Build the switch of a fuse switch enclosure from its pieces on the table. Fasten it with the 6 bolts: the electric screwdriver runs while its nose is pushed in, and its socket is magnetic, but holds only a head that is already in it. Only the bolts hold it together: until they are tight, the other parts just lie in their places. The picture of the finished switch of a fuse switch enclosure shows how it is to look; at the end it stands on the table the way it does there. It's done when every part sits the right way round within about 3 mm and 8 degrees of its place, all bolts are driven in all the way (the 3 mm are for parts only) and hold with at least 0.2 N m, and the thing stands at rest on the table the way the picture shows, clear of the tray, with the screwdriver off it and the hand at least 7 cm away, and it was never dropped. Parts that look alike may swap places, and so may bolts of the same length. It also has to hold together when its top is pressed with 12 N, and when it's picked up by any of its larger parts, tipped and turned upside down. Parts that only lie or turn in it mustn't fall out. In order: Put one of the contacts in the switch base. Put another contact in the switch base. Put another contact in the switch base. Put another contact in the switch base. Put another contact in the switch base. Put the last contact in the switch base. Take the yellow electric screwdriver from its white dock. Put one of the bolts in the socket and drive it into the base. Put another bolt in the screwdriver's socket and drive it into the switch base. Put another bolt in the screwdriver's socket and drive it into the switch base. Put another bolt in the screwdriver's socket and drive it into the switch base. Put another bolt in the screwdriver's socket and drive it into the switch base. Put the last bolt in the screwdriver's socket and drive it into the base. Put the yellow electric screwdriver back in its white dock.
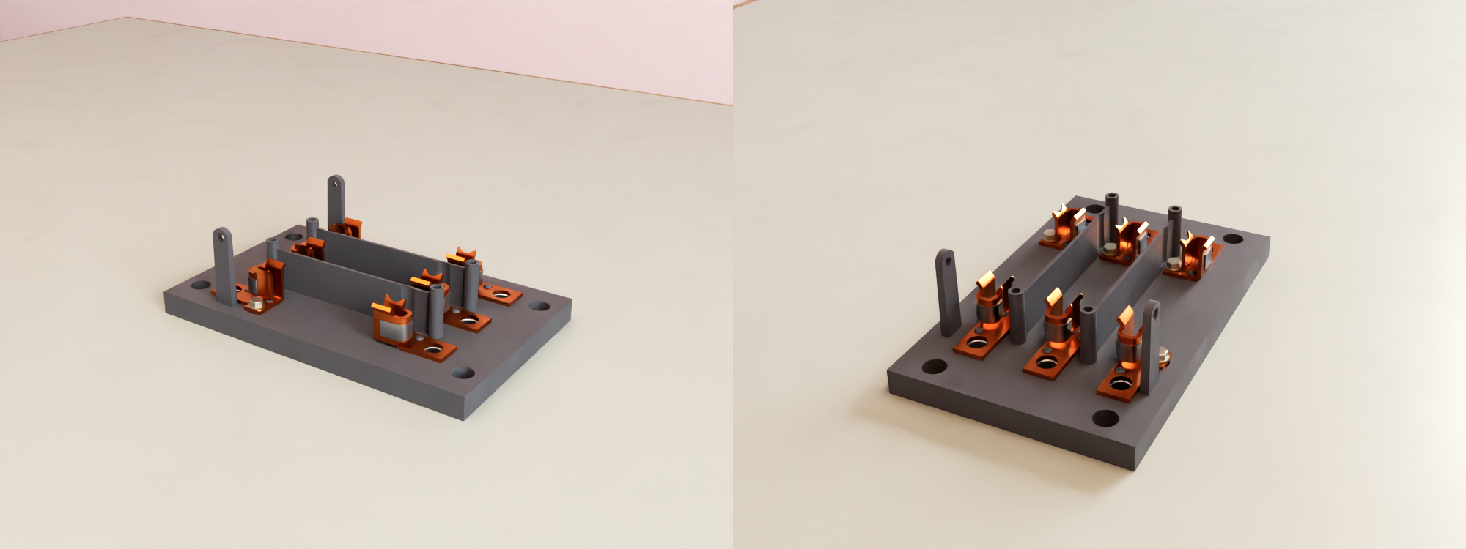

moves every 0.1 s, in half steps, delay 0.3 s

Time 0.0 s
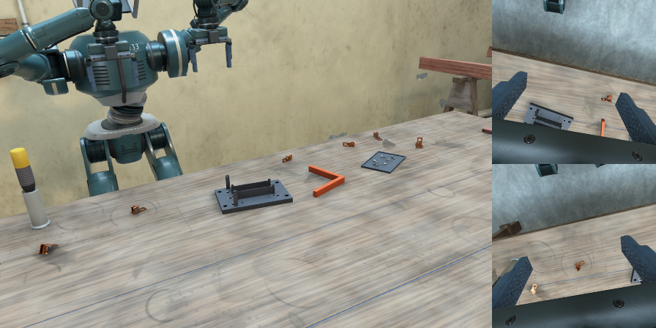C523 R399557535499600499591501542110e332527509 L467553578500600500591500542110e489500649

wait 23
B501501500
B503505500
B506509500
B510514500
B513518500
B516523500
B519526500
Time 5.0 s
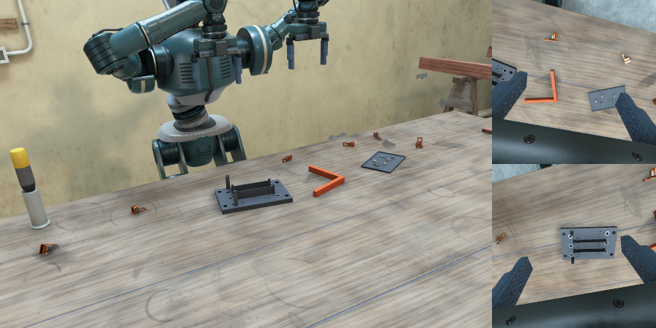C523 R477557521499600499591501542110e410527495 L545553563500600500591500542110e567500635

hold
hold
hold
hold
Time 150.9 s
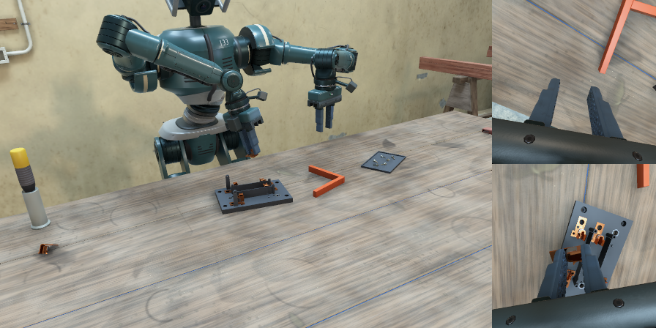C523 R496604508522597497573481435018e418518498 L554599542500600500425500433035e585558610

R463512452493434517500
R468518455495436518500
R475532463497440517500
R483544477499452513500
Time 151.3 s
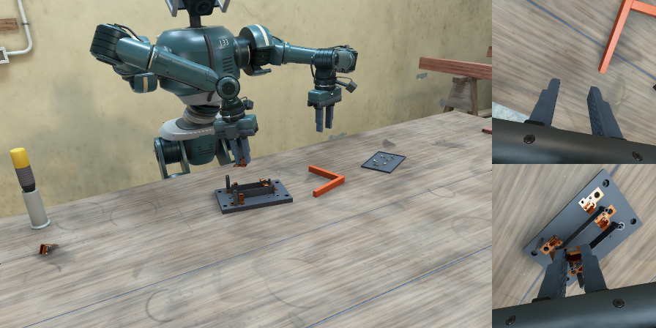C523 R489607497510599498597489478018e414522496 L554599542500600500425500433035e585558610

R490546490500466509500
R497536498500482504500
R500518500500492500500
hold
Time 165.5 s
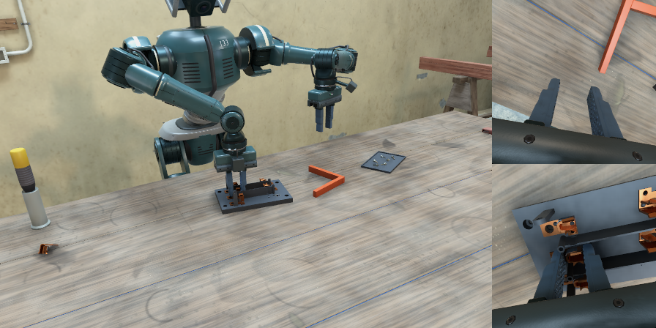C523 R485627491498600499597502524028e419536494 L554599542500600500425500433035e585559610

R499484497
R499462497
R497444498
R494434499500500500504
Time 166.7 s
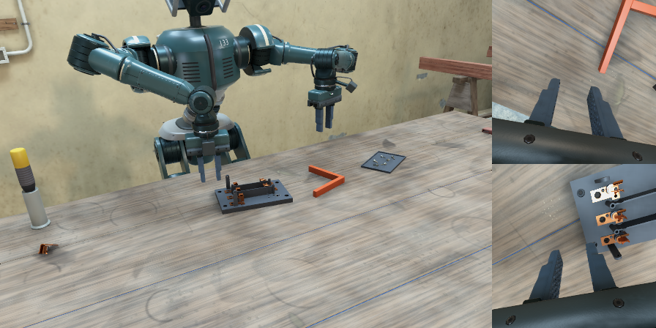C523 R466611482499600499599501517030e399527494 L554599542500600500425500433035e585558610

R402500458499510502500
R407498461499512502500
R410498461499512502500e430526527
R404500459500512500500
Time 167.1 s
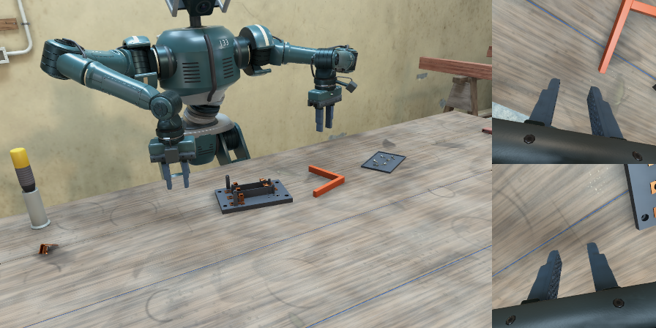C523 R445611474499600500600501508034e380529497 L554599542500600500425500433035e585558610

R402502458500512500500
R405500458499510502500
R408498455499510502503
R406498454500512500500
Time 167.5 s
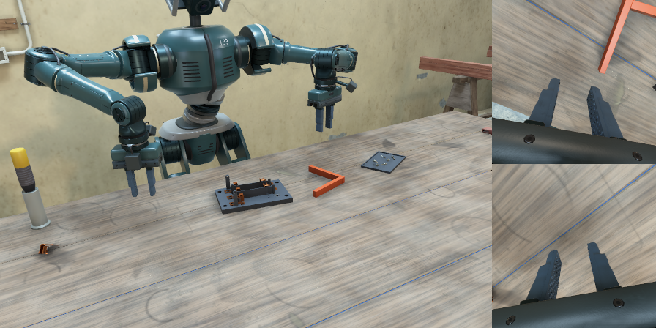C523 R424611465499600500600501499034e365534503 L554599542500600500425500433035e585558610

R403500457500512500500
R400504462501510503496
R400502462501510503500
R403498461499512502500
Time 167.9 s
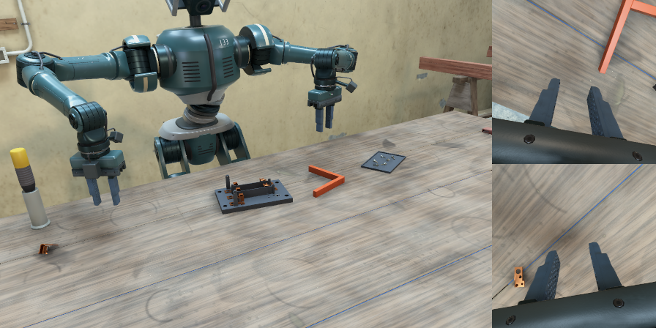C523 R404611455499600500600501491037e356537509 L554599542500600500425500433035e585558610

R411504466498512499500
R418518470500510500500
R444532477499508502500
R476540489
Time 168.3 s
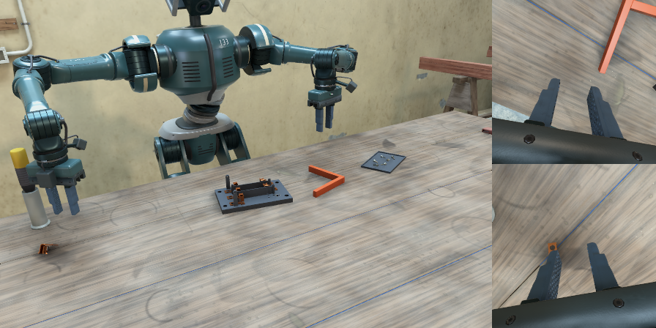C523 R383611447498600500599502483033e351539513 L554599542500600500425500433035e585558610

R497532498
R502516501
hold
R500500500
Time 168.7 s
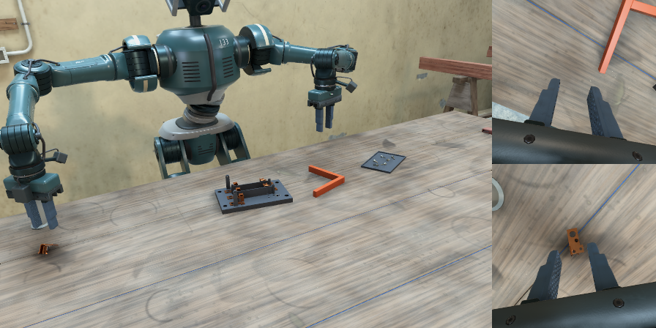C523 R373618444498600500598502479033e351542513 L554599542500600500425500433035e585558610

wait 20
R500502500500500500494
R499518502
R498534503501502498500
R498536503
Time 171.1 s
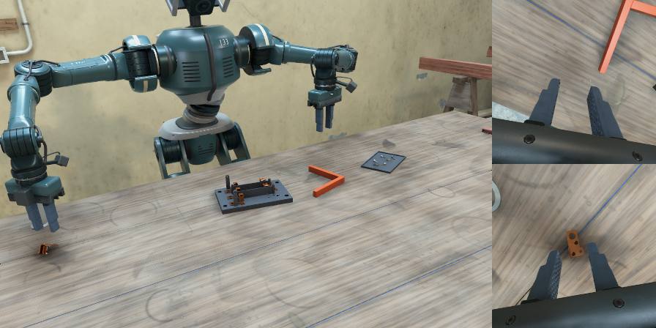C523 R373619444498600500598502478033e351542513 L554599542500600500425500433035e585558610

R500532500
R499526502
R499522502
R499512502
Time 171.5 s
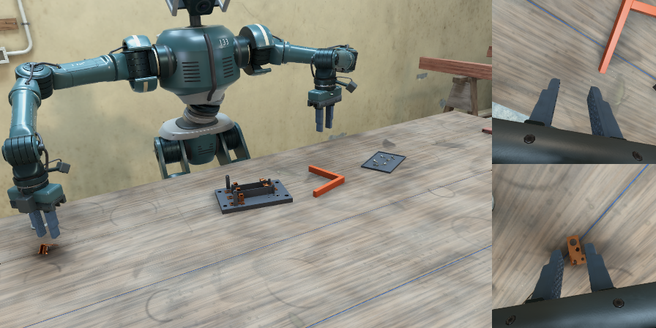C523 R373624444499600500597501478027e352544512 L554599542500600500425500433035e585558610

hold
R500500500
R500500500500500500482
hold
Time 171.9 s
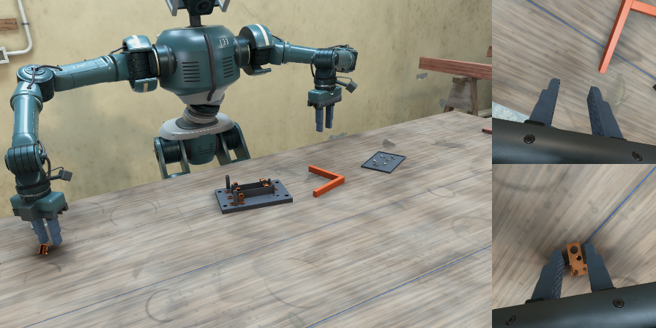C523 R373629444499600500597501478027e353545511 L554599542500600500425500433035e585558610

hold
hold
hold
hold
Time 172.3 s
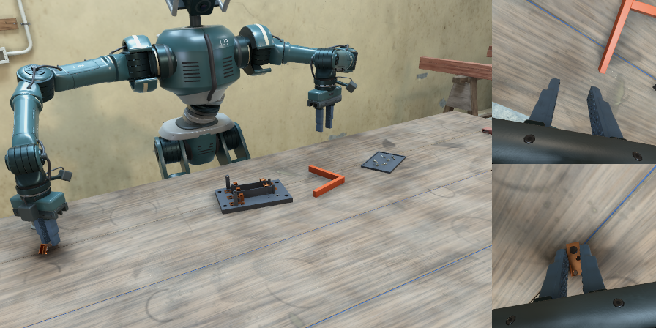C523 R373629444499600500597501478016e353545511 L554599542500600500425500433035e585558610

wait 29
R500498500 L498500499
R502480501 L485500494497502505500
R503456499500502500500 L471498486492506514500
R504428500501512498500 L450498479489508524500
R507414504503524495500 L433500472485512531500
R522432515506542490500 L423500466480514535500
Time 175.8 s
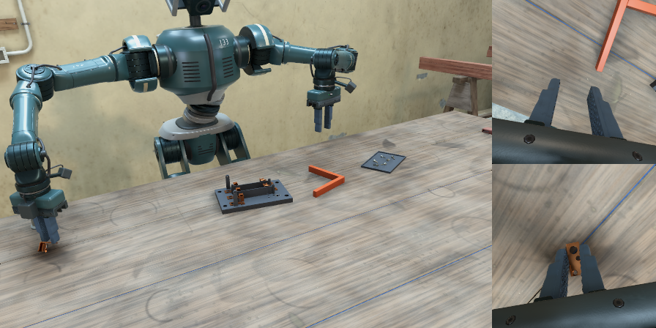C523 R373626444499600500597501478015e352545512 L552599541497600498425497434035e585558610

R537464523508558486500 L422500463478514538500
R553484532513566485500 L421494458476514539500
R562492537515566486500 L422490456476512539503
R563494538515566486500 L420490459474512538500
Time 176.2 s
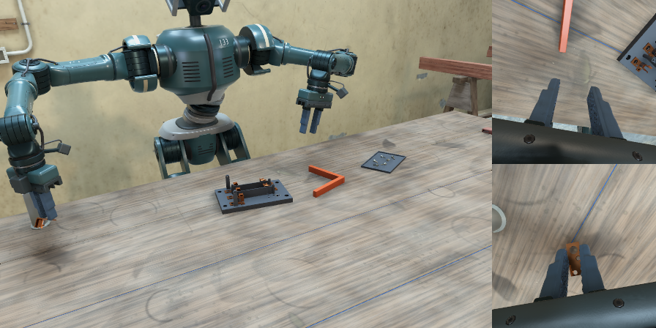C523 R376611446504600502589497455015e349542515 L538599535474596488423472443035e584561609

R562494537518566485500 L419492464472512537500
R560492536521566487500e493496508 L420492466473510535496
R562494537523566488500 L420490466473510535500e482548487
R563494535525564489500e497498505 L422488463470510536500
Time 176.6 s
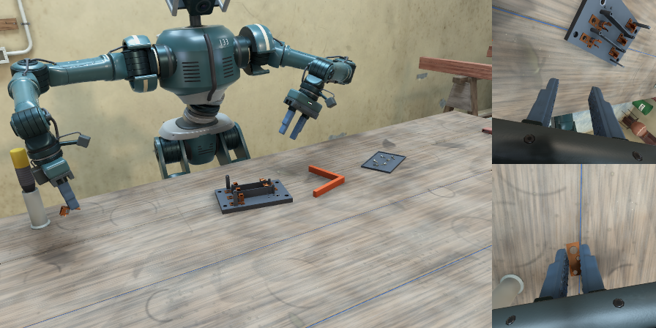C523 R388609454517598507557496418015e347542517 L521598527446581475431441458038e582567607

R561496534526564490500 L420488462470508536500
R562492533528562491500 L423486461469506535500
R561494534531562490500 L426490465470506533500
R561492534533562491500 L432488466471506532500
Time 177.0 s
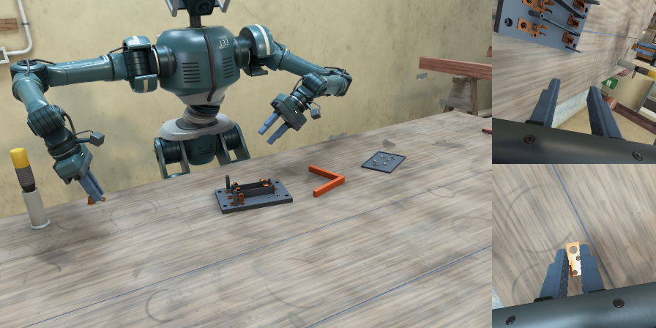C523 R401608462531594512512509401015e345543519 L505595519426557466447418478034e578577604

R559494538534562492500 L439488470473504528500
R556494539536560493500 L453492478478502522500
R555492538539558492500 L467494486487500515500
R559492538541556493500e504494497 L482496495493500508500
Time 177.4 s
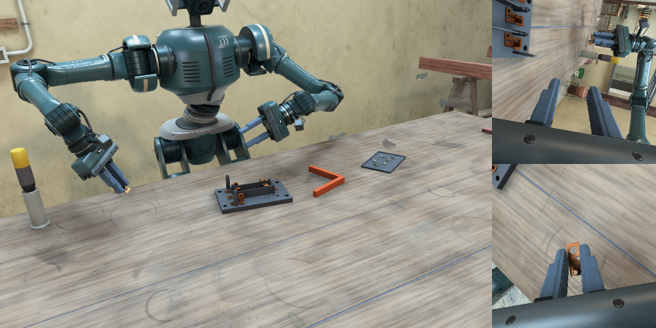C523 R414607469543589517469532410015e345542519 L489593512413529460468405499034e570590600

R562494537542554494500
R563492535544554495500 L500500500
R563492535546552496500
R560492536548550497500
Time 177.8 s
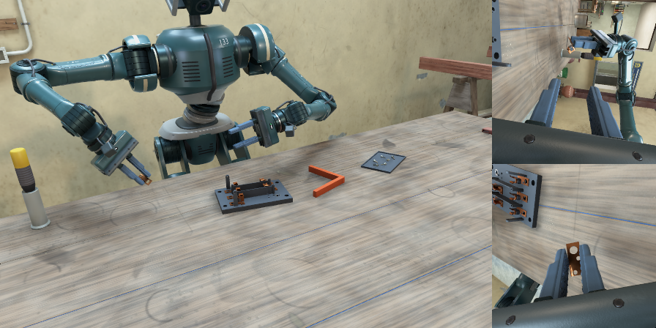C523 R426606478555581520439556443015e345543519 L483592509411517459477403508034e563597598

R556496539550550496500
R558494540552548497500
R559492538552546497500e515494486
R558490535554544498500
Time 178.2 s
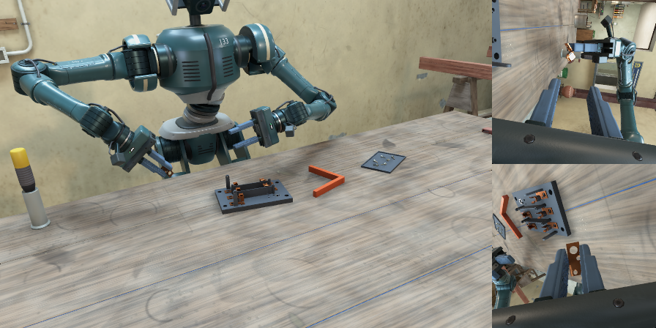C523 R440604486566572523428569492015e347542517 L483592509411517459477403508034e563597598

R556490531554542498500
R555492533556540499500
R559490533557538500500
R559490533557534500500
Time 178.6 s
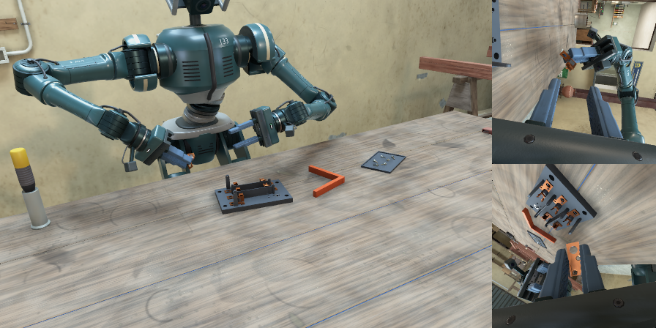C523 R454602496576559526437560548015e351542513 L483592509411518459477403508034e563597598

R557492530556532499500
R544494525547526499500
R531494515532518500500
R517496507518508501500
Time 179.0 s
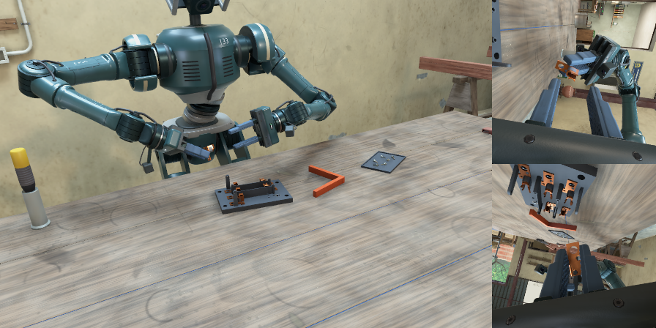C523 R465600502582550528452536580015e355542509 L483592509411518459477403508034e563597598

hold
hold
hold
hold
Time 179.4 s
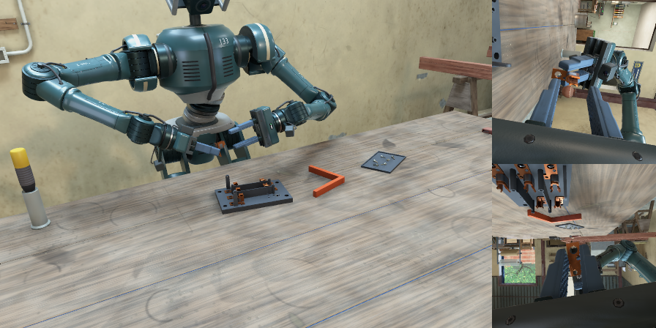C523 R471599505585544528461517591015e359543506 L483592509411518459477403508034e563597598

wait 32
L494502499500500500496
L478508490
L465512485500498500500
L467510486
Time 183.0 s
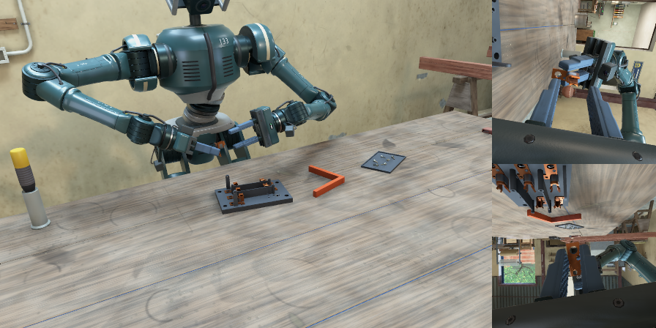C523 R471599505585544528461518590015e359543506 L483592509411518459477403508034e563597598

L475508488
L479506488
L483504490
L491502495
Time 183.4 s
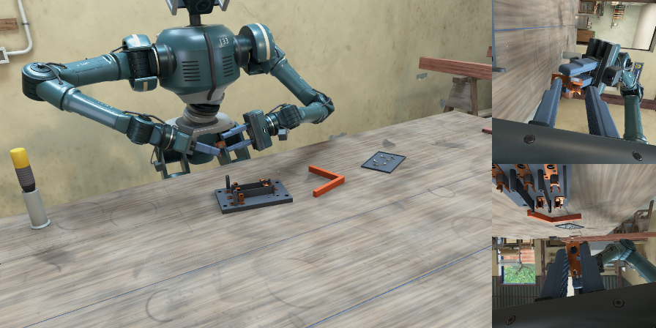C523 R471599505585544528461518590015e359543506 L477594507411518458477403508030e560598594

hold
L500500500
L500500500500500500481
hold
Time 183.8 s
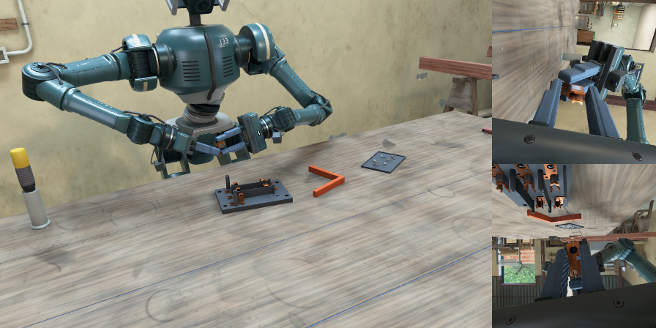C523 R471599505585544528461518590015e359543506 L474595505411518458477403508030e558599592

hold
hold
hold
hold
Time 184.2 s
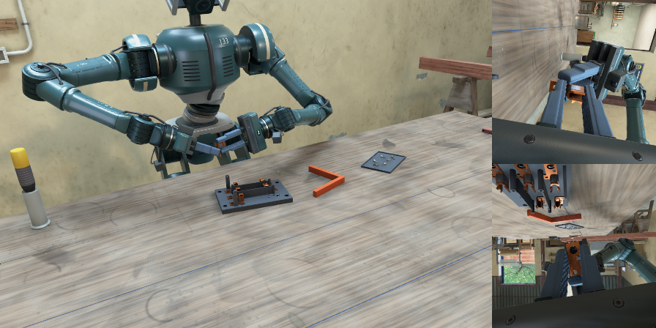C523 R471599505585544528461518590015e359543506 L474595505411517458477403508019e558599592

L500500500500500500490
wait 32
R500500500500500500514
R500500500500500500511
hold
L500500500
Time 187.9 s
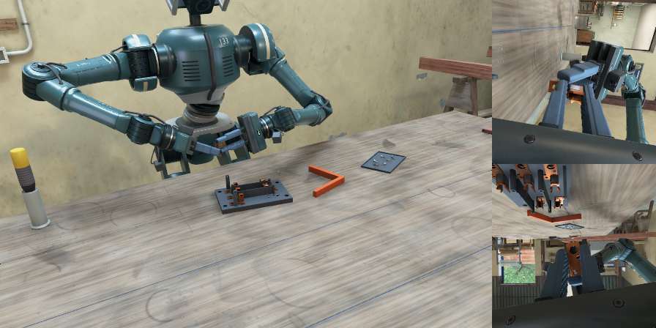C523 R471599505585544528461518590016e359543506 L474595505411517458477403508018e558599592

R498500499
R484492496
R467480489
R445472480
R428472473496498503503 L502500501
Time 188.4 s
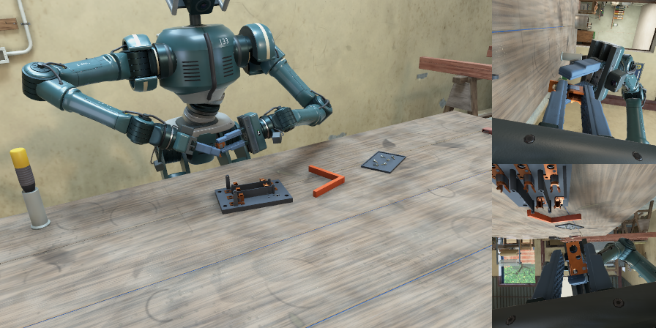C523 R471599505585544528461518590026e359543506 L474595505411517458477403508018e558599592

R426482472480492512500 L517500503503500495500
R434498474461482524500 L533502503505500487500
R443510475452474533500e488488514 L544512488514500467500
R445516471453470535504 L546524471522502448500
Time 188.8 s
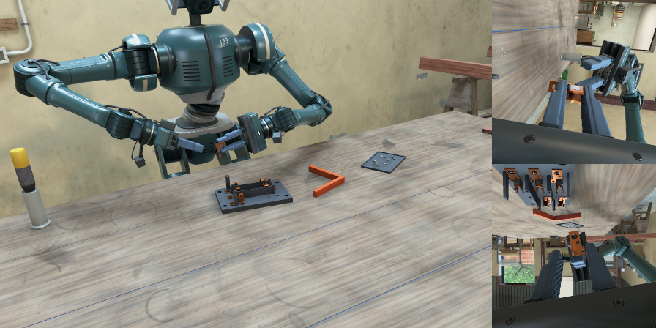C523 R458594500584546528460520589029e350542513 L474595505411518458477403507018e558599592

R444520469457468535500 L555528460528502438500
R444520469459466536503 L560530458530500434500
R442516469461464537500 L565528458528500433500
R441512471463462537500 L563528462528500433500
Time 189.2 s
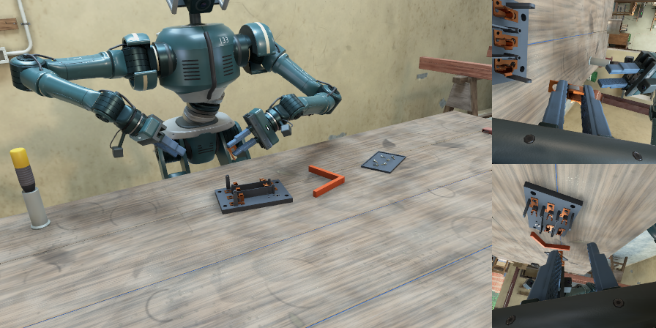C523 R445596494566572522438535570033e346539518 L483598501420547463451413497018e564588586

R439512470467460539500 L562526464530500434500
R439510470471460539500 L559524464529502436500
R441508471476460539500 L553536470527502440500
R445506471480460539500 L545550477524502445500
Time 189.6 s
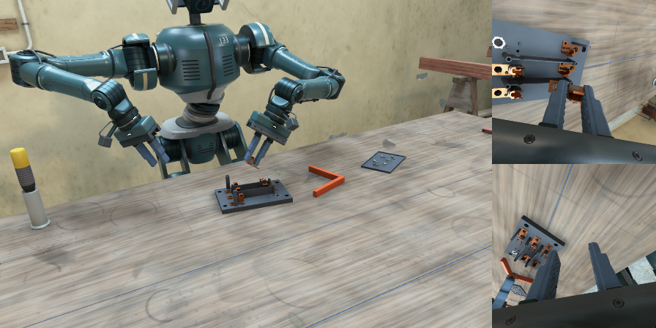C523 R430600487534593512411528536036e348536516 L498605491458589480413454480018e561567565

R455504477486468533500 L529552489518502460500
R468502484492478523500 L513546498512502475500
R483502493496488511500 L503530502
R495500497 L499512502500500496500
